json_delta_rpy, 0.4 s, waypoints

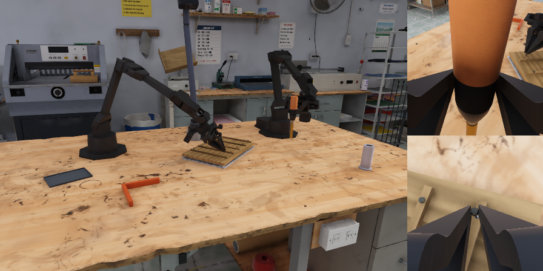R 360 -4 821, 23 54 -81, 85 -52 -10, 6. L 368 324 957, 47 -82 -31, -87 -50 -1, 30. Camera 1417 -471 1230, -90 33 -29, 34 94 1

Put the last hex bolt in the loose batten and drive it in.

{"right": {"position": {"x": 0.2, "y": -0.1, "z": -11.1}, "rotation": {"roll": 0.0, "pitch": -0.1, "yaw": -1.3}, "grip": 0.00}, "left": {"position": {"x": 0.0, "y": 0.0, "z": -0.2}, "rotation": {"roll": 0.0, "pitch": 0.1, "yaw": 0.0}, "grip": 0.30}}
